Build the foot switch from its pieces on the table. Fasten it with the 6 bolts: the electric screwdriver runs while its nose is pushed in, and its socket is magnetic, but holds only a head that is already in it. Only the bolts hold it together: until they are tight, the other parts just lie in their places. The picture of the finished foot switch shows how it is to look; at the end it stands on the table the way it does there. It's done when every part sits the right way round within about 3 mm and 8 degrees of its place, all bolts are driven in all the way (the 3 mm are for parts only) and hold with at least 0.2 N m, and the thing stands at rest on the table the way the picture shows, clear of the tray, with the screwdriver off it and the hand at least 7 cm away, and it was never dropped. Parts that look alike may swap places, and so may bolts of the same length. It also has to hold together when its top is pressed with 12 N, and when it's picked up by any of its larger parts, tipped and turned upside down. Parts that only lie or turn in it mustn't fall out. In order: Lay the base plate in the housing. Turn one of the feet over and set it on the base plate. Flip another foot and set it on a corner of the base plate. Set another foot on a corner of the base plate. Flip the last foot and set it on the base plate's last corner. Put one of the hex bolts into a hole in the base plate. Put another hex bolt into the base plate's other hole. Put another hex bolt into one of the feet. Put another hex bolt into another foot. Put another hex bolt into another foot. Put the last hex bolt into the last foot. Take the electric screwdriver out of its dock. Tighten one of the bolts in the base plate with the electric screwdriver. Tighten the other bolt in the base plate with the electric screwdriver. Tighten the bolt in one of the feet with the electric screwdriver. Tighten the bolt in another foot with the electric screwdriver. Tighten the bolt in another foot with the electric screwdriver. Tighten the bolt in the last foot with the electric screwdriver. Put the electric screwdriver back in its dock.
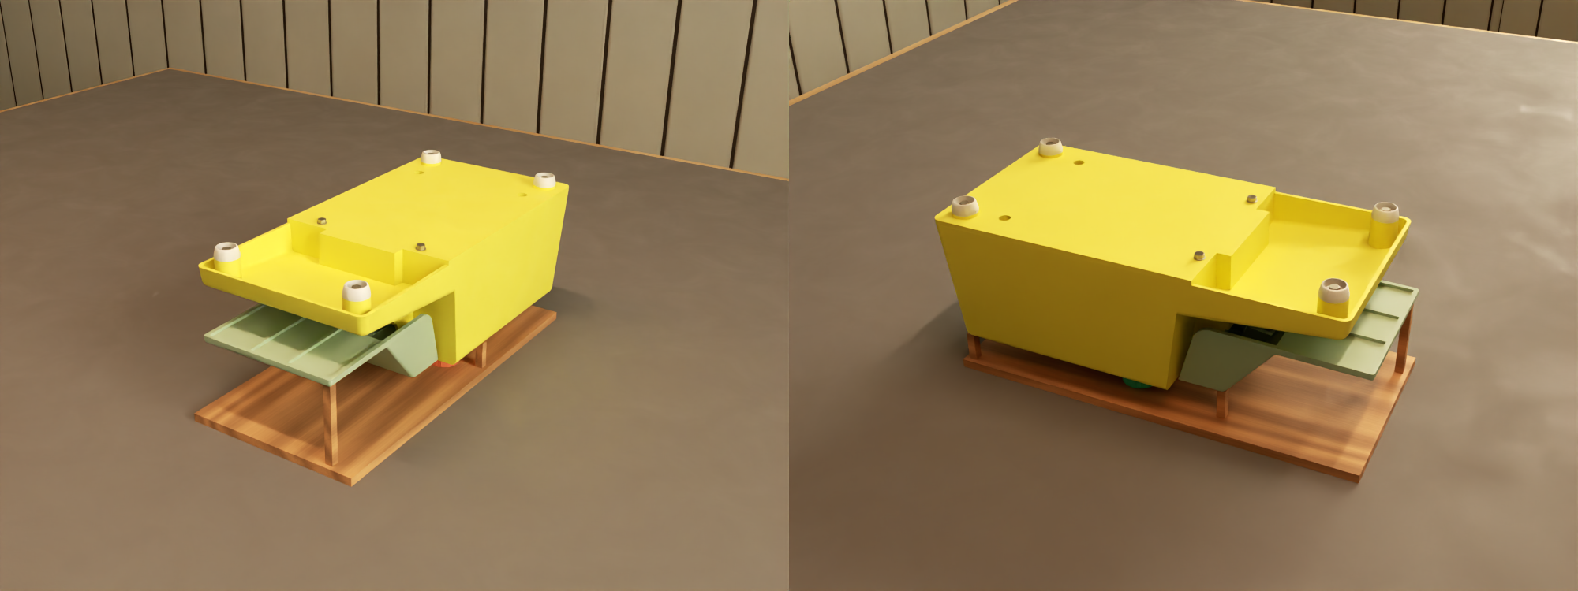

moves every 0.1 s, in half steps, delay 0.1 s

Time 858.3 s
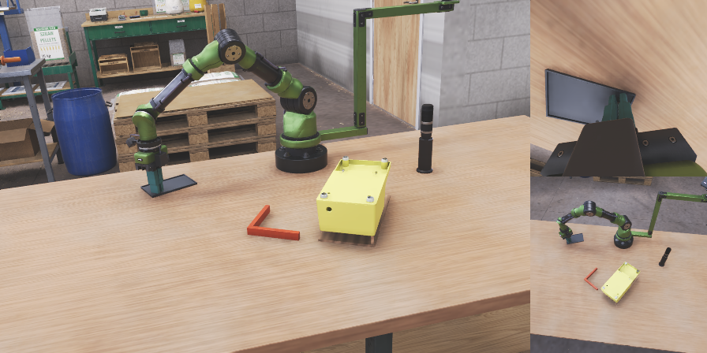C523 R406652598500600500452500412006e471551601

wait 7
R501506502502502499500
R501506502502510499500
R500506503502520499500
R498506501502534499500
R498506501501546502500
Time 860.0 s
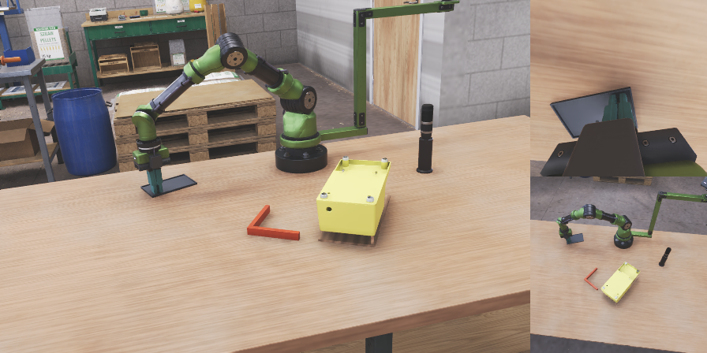C523 R406652599500600500411500454006e472553596

R497504500500564500500
R497504500500564500500
R497504500502564499500
R498504501502564499500
R497504500500566500500e505522476
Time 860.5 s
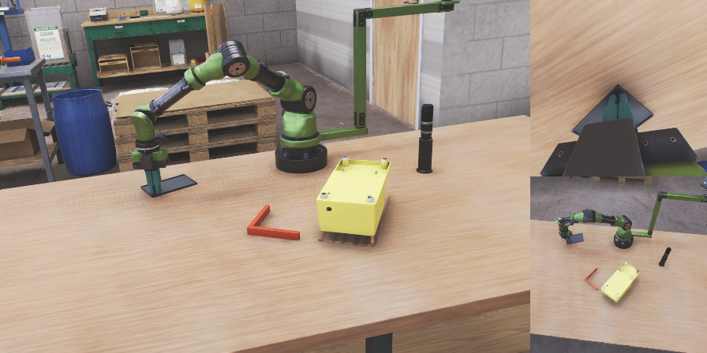C523 R405652598500600501401500512006e473558590

R496502501500566500500
R496502501501562502500
R497502502501554502500
R498502501500544500500
R498502501500530500500
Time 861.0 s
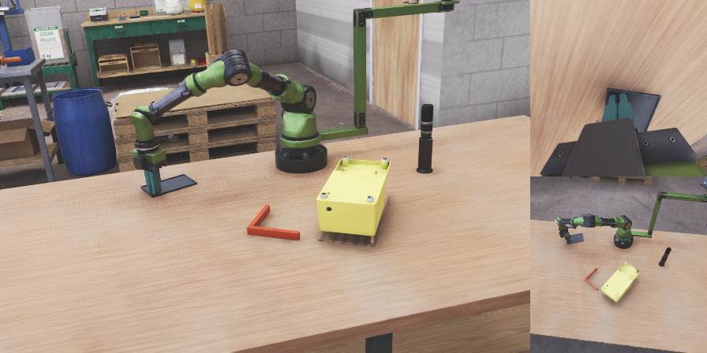C523 R405652599500600501423499564006e474563586

R500502500500518500514
R500502500500508500508
hold
hold
hold
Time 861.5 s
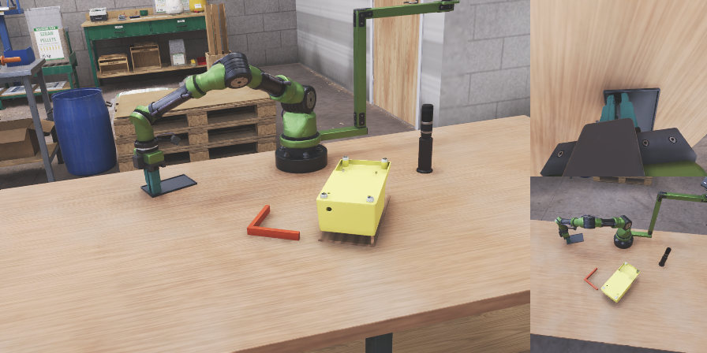C523 R404652599500600501434499575019e474564585

hold
R500498500
R500494500498500501500
R500488500495500506500e509490498
R499480498490500513500
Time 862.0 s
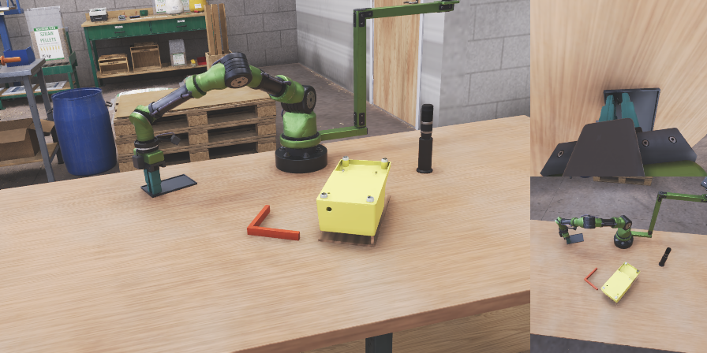C523 R404652599500600501434499575014e475564585

R499476498481500522500
R498474497471500531500
R499472496463500540500e530430540
R499470498459500545500
R500472500459500545500
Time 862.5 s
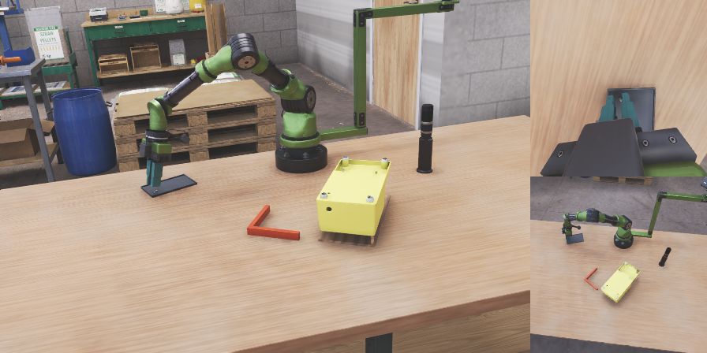C523 R404646598476595479434500575014e481551590

R498474501464500542500e502462546
R497476502472500536500
R496482501481500524500
R497490500488500514500
R500496500495500506500
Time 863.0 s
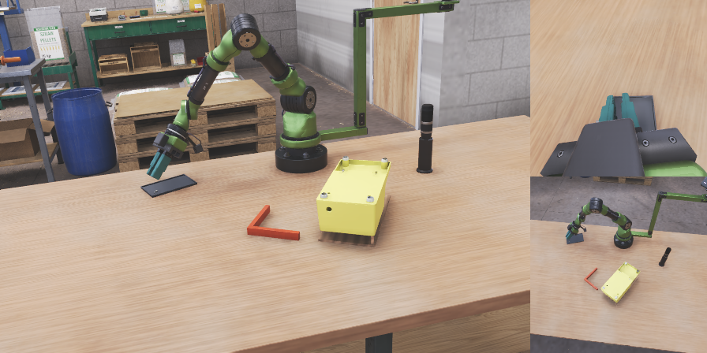C523 R404639599447572454434500575014e482542601

hold
hold
hold
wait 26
R500504500500498500500
R500512500500494500503
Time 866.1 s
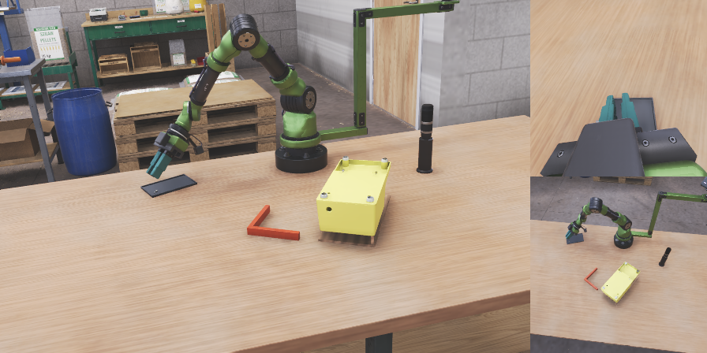C523 R404639599446569453434499575014e482542601

R499520498500490500500
R500528500500486500500
R502534499500482500500e465532493
R501534502500482500497e465540483
R501530502500486500500
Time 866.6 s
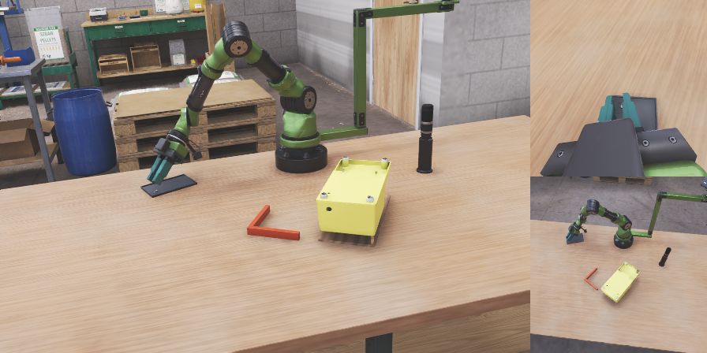C523 R404645598451569447426500568017e475547600

R500524500500492500500e482530486
R500514500e491524482
R500506500
R500502500e498510491
hold
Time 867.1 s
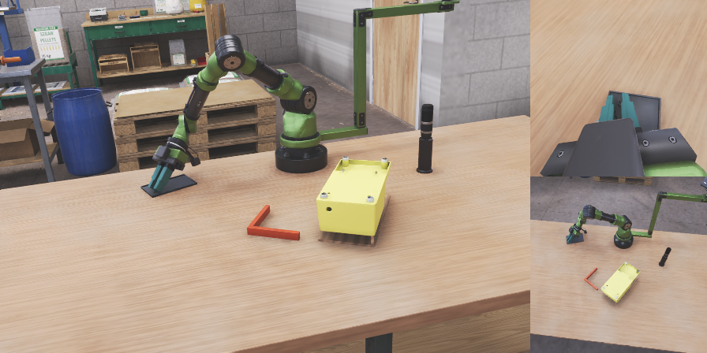C523 R404650599455569444422500562014e471554596

R500502500500500500503
R500502500500500500503
R500502500500500500503
R500502500500500500503
R500502500502500499497
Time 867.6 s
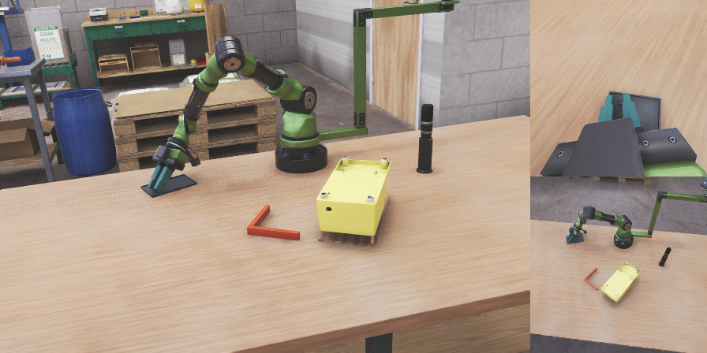C523 R404650598455569443422500562017e471555595

hold
hold
R501502502500500500500
hold
hold
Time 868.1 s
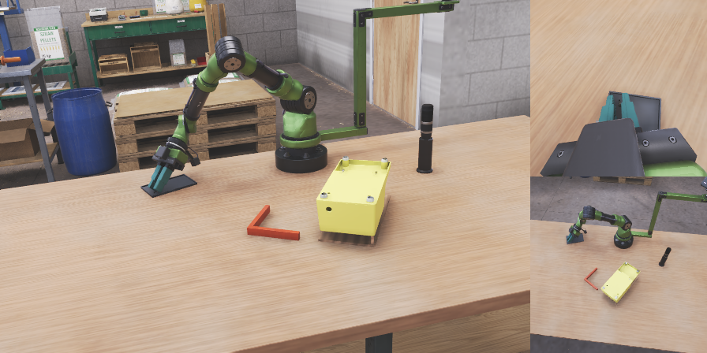C523 R404650598455569443422500562014e471555595

hold
hold
R500502500500500500503
R500502500500500500503
R500502500500500500503
R500502500502500499503
R500502500502500499497
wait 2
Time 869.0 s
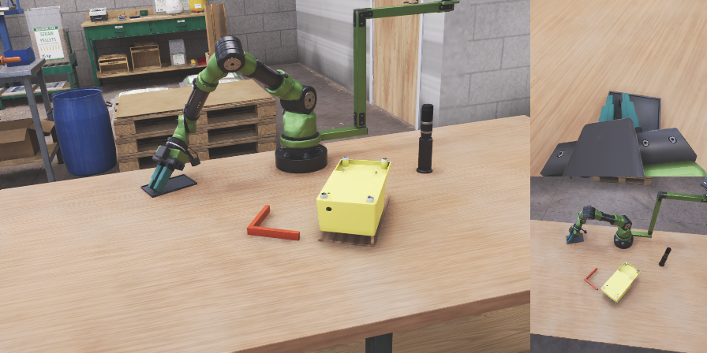C523 R404650598455569443422500562014e471555595

hold
hold
hold
R500502500500500500503
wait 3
R500502500500500500503
R500502500500500500497
hold
R501502502500500500483
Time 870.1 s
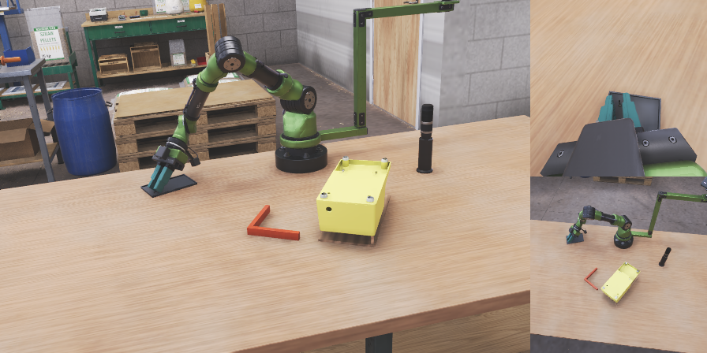C523 R404650598455569443421500562017e471555596

hold
hold
hold
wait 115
R502496499502500499500
R502490496
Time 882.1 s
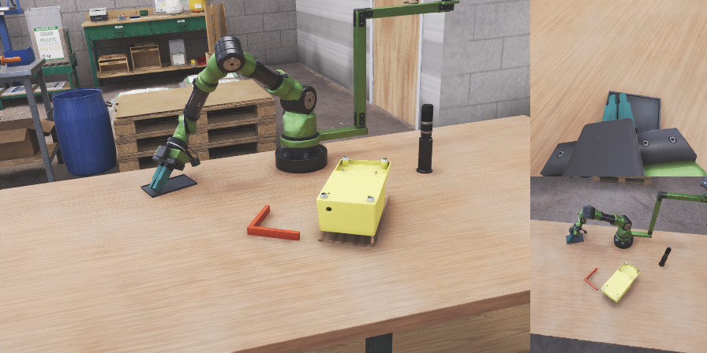C523 R404650599455569443421500562006e471555596

R503474488502502499500
R510462480504502495500
R517446465504502492500
R520436453504502489500
R527434445505502486500
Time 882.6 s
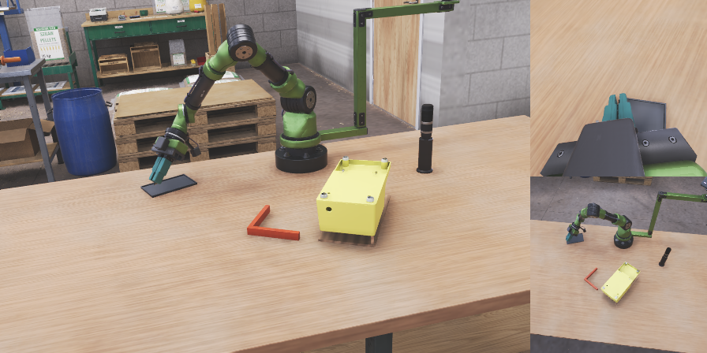C523 R407640593457572446423501563006e479548595

R532436439506504485500
R539448436508504484500e578472494
R549462431510504483500
R557476425510506483500
R563484423510506480500
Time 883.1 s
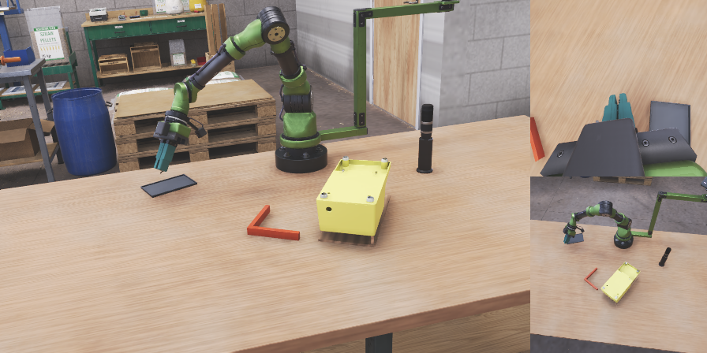C523 R418626575466582453425507566006e500539594

R566492424510506480500e561514472
R566496424510506480500
R566498421511508482500
R567496423513508480500
R569494422513506480500e543530471
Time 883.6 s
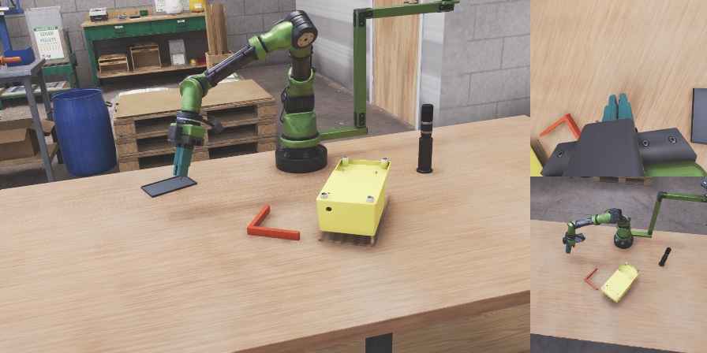C523 R435624554478591464431512572006e517542587

R570494423511506482500
R571496428511508482500
R573494431511508482500
R578496437511506482500e527526483
R585500444511506482500
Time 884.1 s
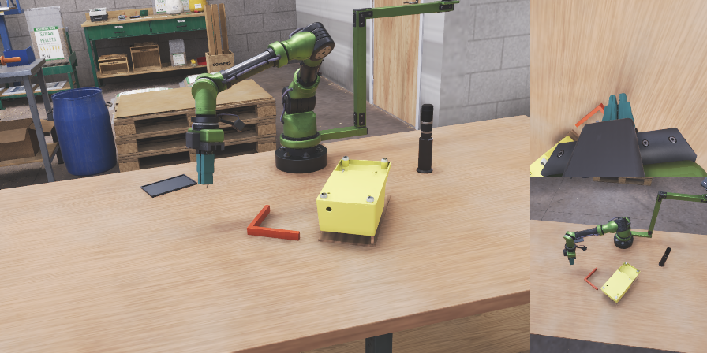C523 R455622534492597476439514578006e527549581

R590500450512508483500
R594498455512508483500
R595498457512506483500
R595496457512506483500
R596498458514506485500e517522490
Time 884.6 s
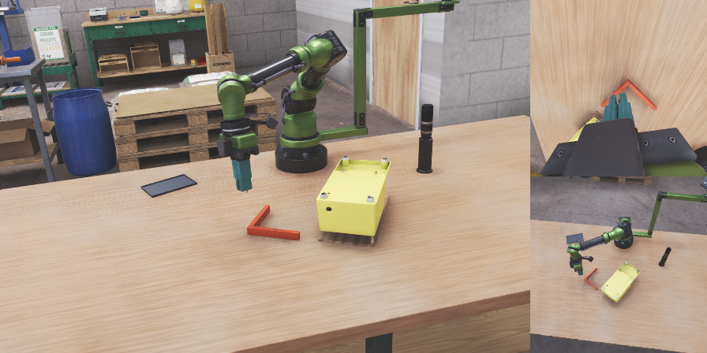C523 R480622521506599488446514583006e534554579

R595500460514506485500
R596498458514506485500
R596498458514506485500
R597498460514508485500
R597496463514508485500e498532481
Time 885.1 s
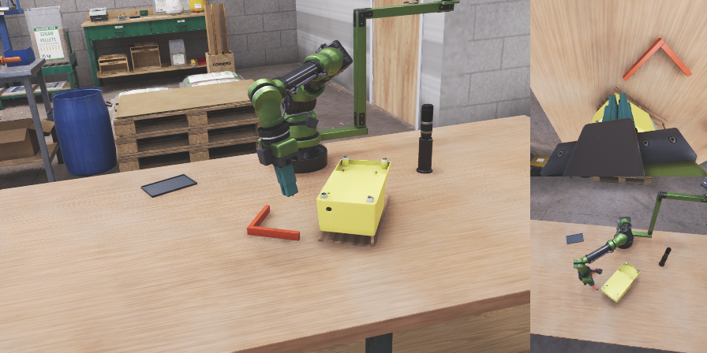C523 R506621510519598501453509588006e537560575

R599492469514506485500
R598490474514506485500
R596488481514506485500
R588492487512506486500
R571498492510504490500
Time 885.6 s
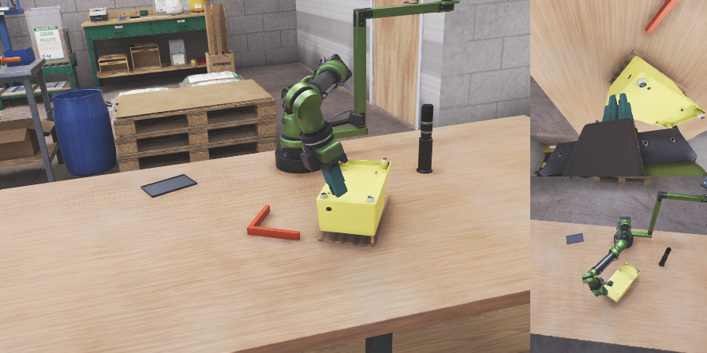C523 R532619503532594512460502592006e536568571

R551504495507504492500
R529508496
R513508498500500497500
R503506498
hold
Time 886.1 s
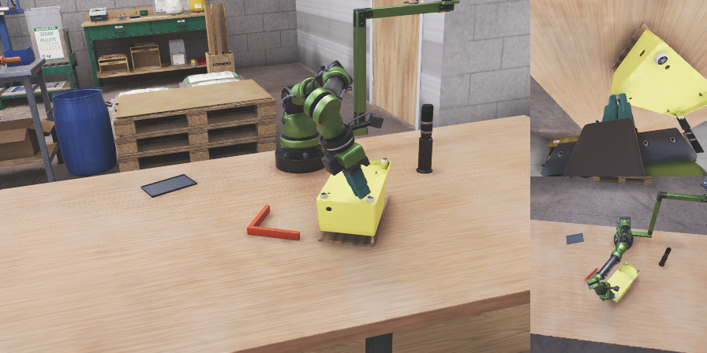C523 R542620502537592515462500592006e536571569

hold
hold
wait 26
R501500502
hold
R506502501
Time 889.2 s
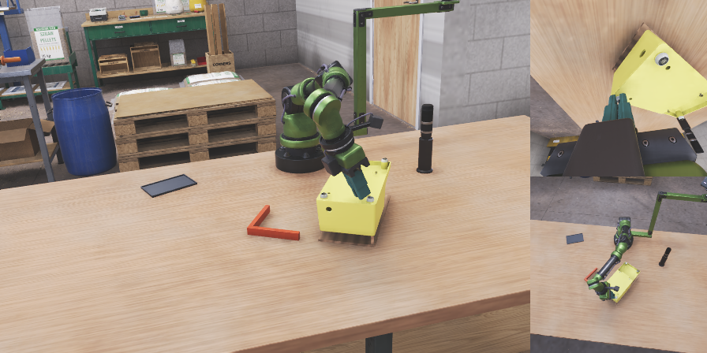C523 R542621502537592515462500592006e536572569

R510504503
R511504504
R510504503
R508506504
R505508504e510508500
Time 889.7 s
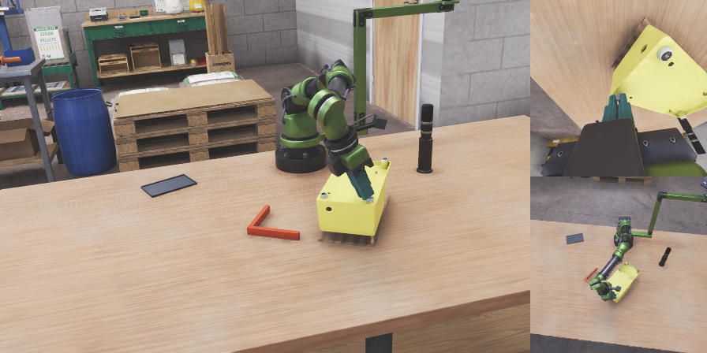C523 R545622502537592515462500592006e538571570

R503506500
R502506499
R500504500
R500504500
hold
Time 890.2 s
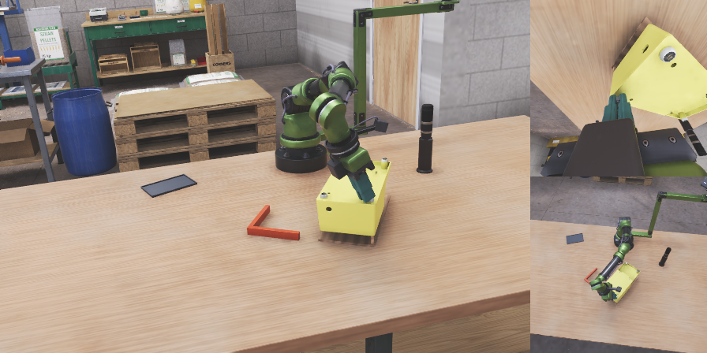C523 R545623503537592515462500592006e540572570

hold
hold
hold
hold
hold
hold
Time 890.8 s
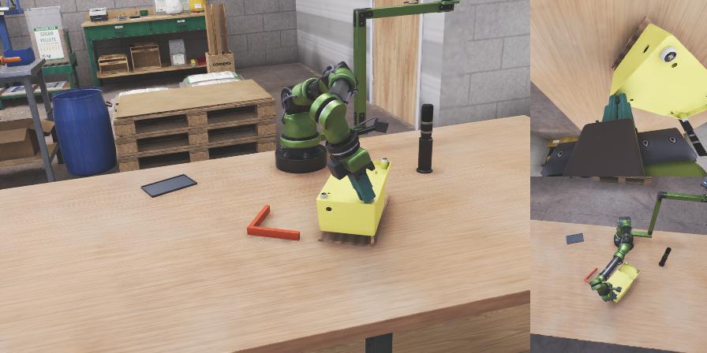C523 R545623503537592515462500592006e540572570

hold
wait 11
R498500501
hold
hold
R499500498
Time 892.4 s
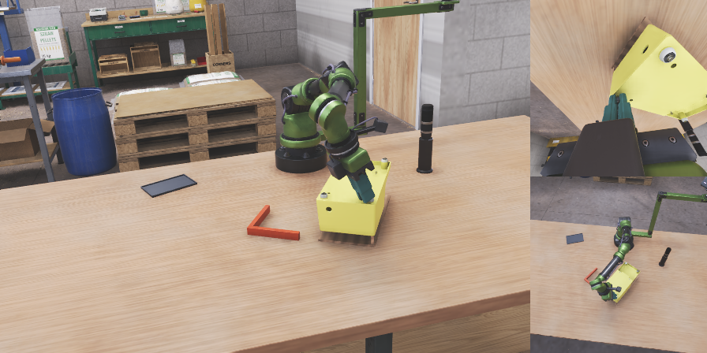C523 R545623503537592515462500592006e540572570

hold
hold
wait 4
R500500500500500500514
R500500500500500500505
hold
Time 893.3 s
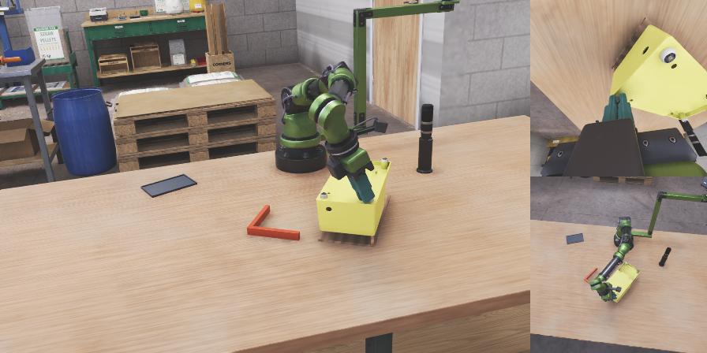C523 R545623503537592515462500592006e540572570

hold
hold
hold
hold
hold
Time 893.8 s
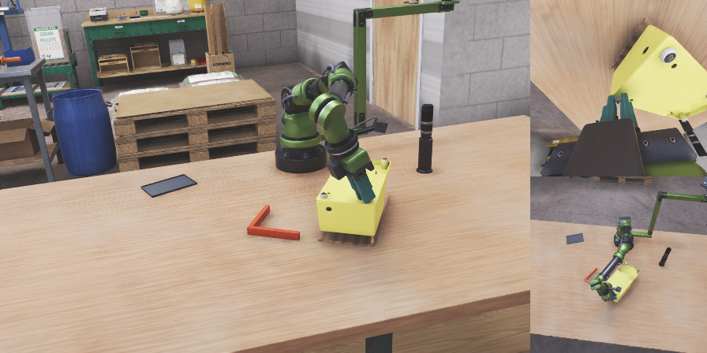C523 R545623503537592515462500592011e540572570

hold
hold
hold
hold
hold
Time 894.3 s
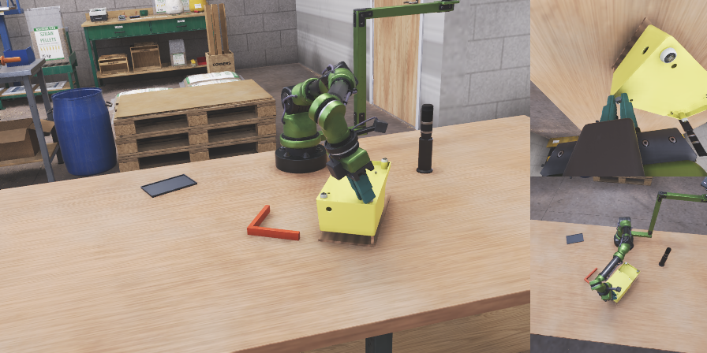C523 R545623503537592515462500592011e540572570

hold
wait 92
R500496500
R500488500
R500472503
R499458506
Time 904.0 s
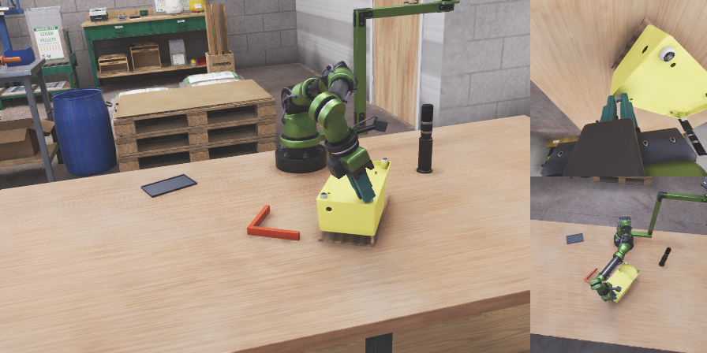C523 R545622503537592515462500592011e539572570

R503442510500498500500
R506430518497496500503
R515430531493488498500
R528442544489478496507
R541460559481466494500
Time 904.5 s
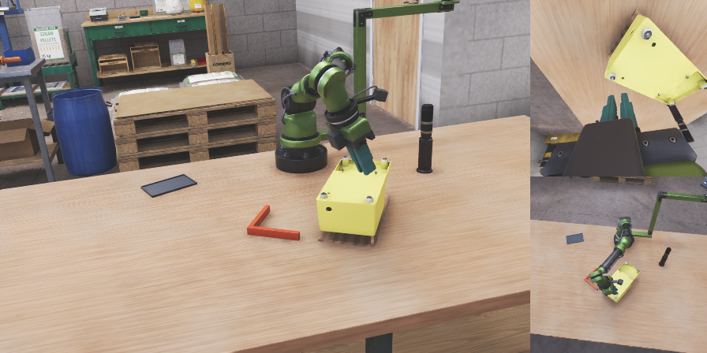C523 R546606507537592514458503591011e540563575

R552478571475458493505e562434583
R560486577474452492500
R565488581471450491505
R566490583470448493500e528442601
R565492581469448495505
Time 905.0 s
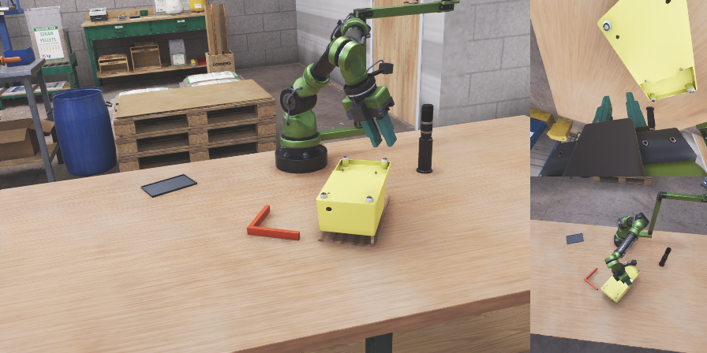C523 R561600526540591508428525565028e553545598

R565492581469450495500
R565492581470450497504e459442593
R564492582470448497500e424440579
R558494584470448497506e402446566
R548498589469448498500
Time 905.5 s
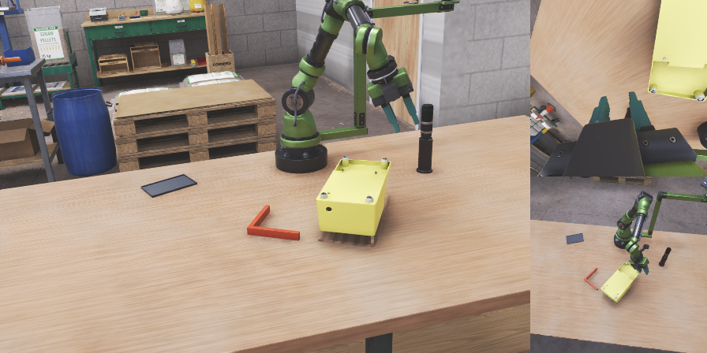C523 R579598548541591501410541514037e546529623

R541498592466448498505
R534500597464446499500
R528500599464446499505
R527502600466446501500e428498534
R526502598465446503505
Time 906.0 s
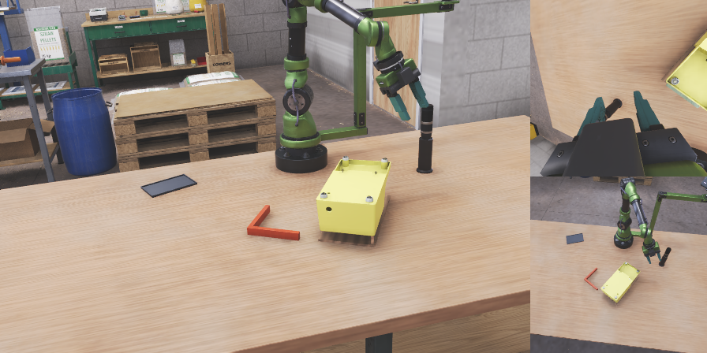C523 R590597574544589493418537456053e517522635

R526504598464446505500e460502537
R531506602464446505504e471504539
R527510590466452505500
R528516579471456504500
R530526557480466503500
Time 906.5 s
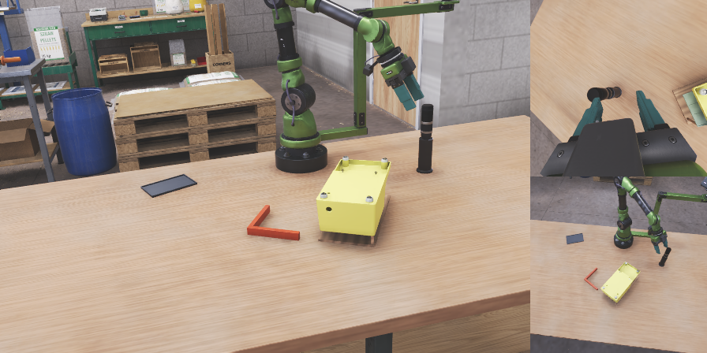C523 R597599600546587485450511414062e506523644

R529536536487478502500
R528542517492488503500
R526542501498496501505
R518534494
R511524494
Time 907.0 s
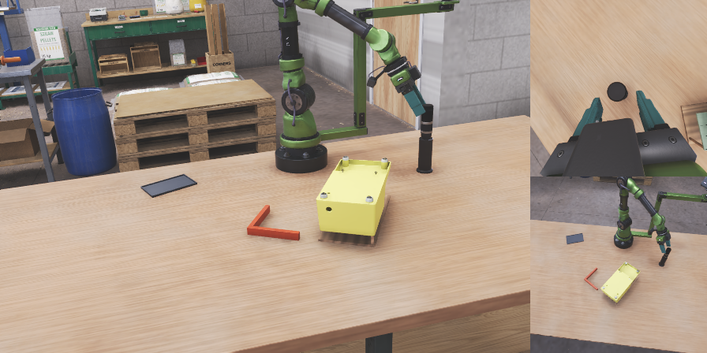C523 R605608608547587483468499405062e513522642

R506512498
R500504500500500500497
R500500500
hold
hold
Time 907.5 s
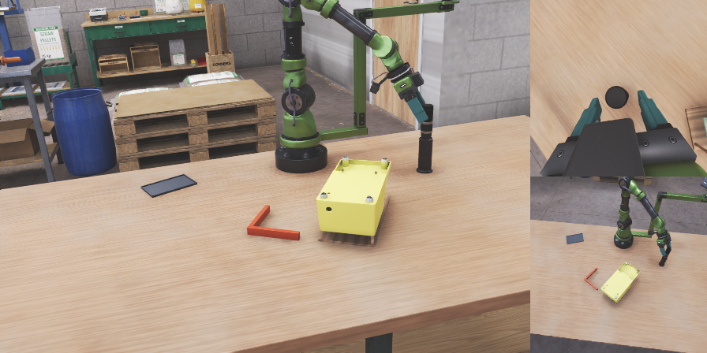C523 R606612608547587484468500405067e517522640

hold
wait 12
R500502500500500500503
R502506499
R506512498500500500493
R510520497
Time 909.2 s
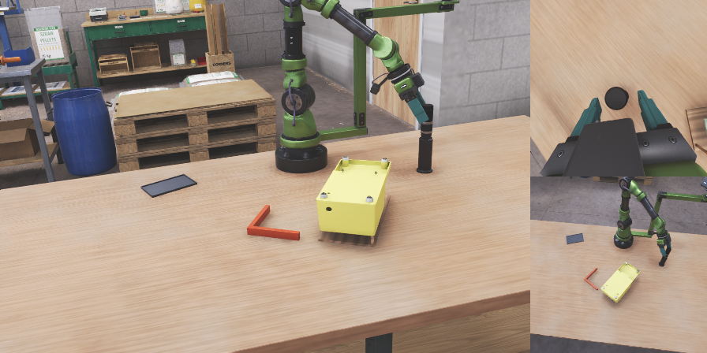C523 R607612608547587484468500405067e517522640

R514524495500500500484
R515528494
R515526494500500500487
R512522496
R509514498
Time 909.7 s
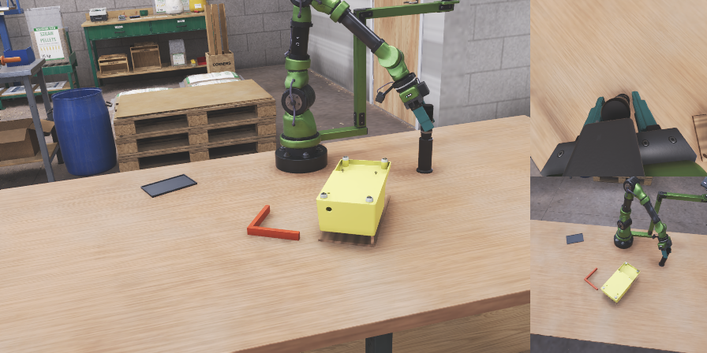C523 R610619606547587484468500405047e524522637

R506508498
R504504499
hold
R500500500500500500503
R500500500500500500460
R500500500500500500460
R500500500500500500460
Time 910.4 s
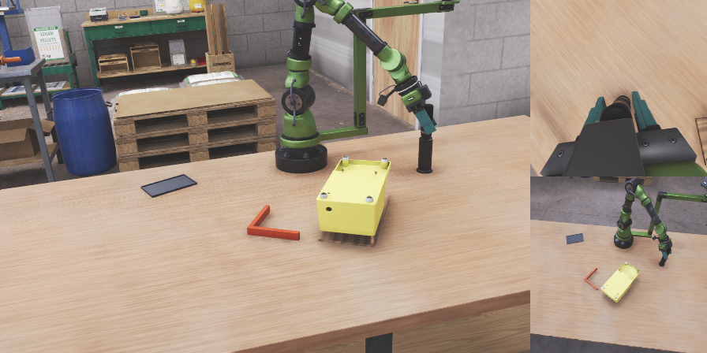C523 R612621606547587484468500405047e527523636

hold
R500500500500500500463
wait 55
R498498501
R498494501
R498484501
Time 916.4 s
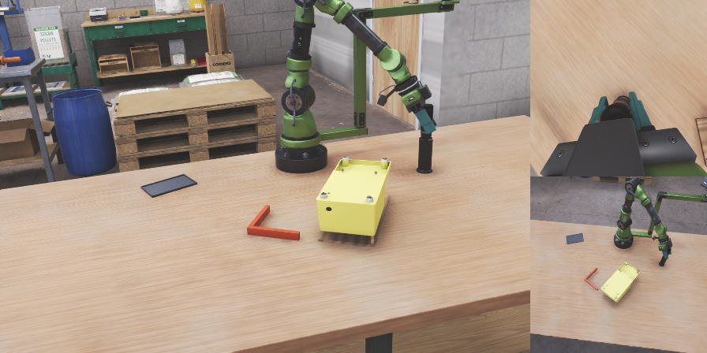C523 R612621606547587484468500405037e527523636

R500472500
R500452500
R500438500
R500428497
R499422496500502500500
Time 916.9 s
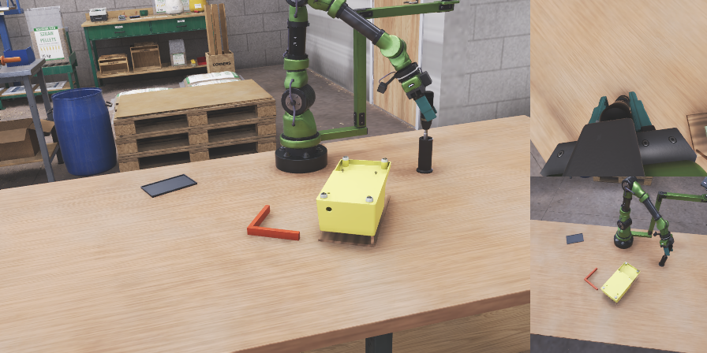C523 R611610606547587484468500405037e521522638

R492426486500506500500
R485436474500508500500
R474452455501514502500
R459468431498522507500
R454478425501526504500
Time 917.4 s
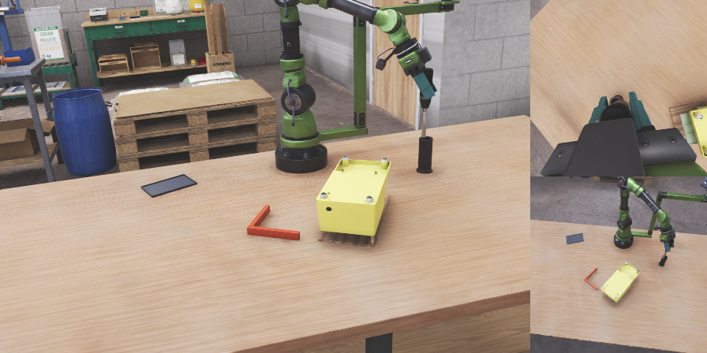C523 R607593598544587480459500409037e514522641

R449482418502528503500
R447482415501528502500
R445480416501528502500
R445480419500528503500
R443484420498528501500
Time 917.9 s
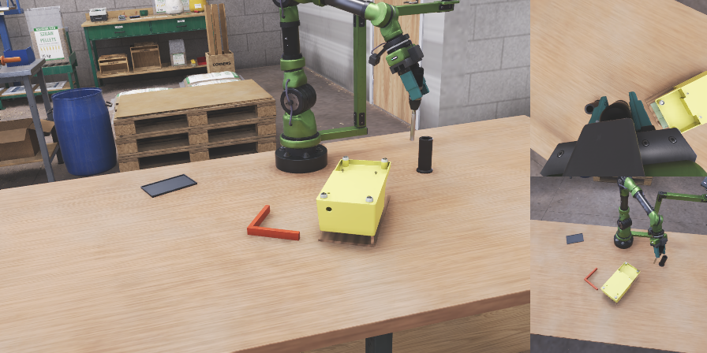C523 R593588576536589471437500422037e513522642

R440492423498528501500
R438500424498528501500
R437502425497528500500
R434502425496528498500
R432498426498526497500
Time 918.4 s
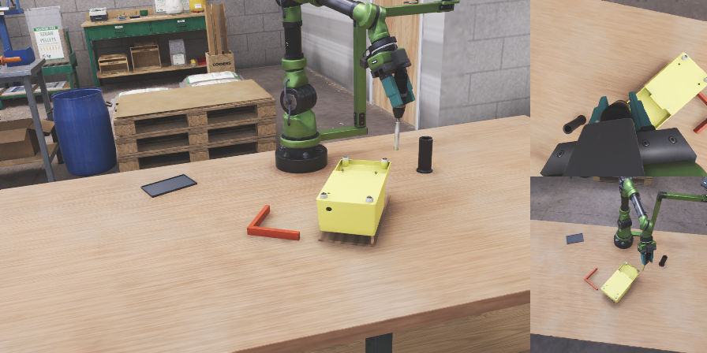C523 R576587555527588461419499441037e515522639

R433494430498526497500
R441494441497524500500
R453498453497520500500
R469500468497512500500
R481500482497506500500
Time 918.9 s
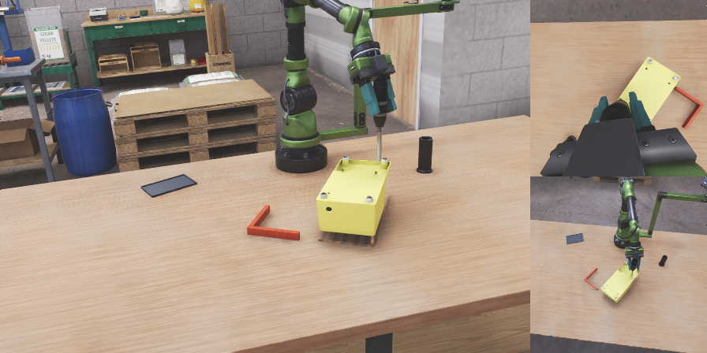C523 R560587539519587455408499460037e518522635

R494500492
R499500498500502500500
hold
hold
hold
R500498500
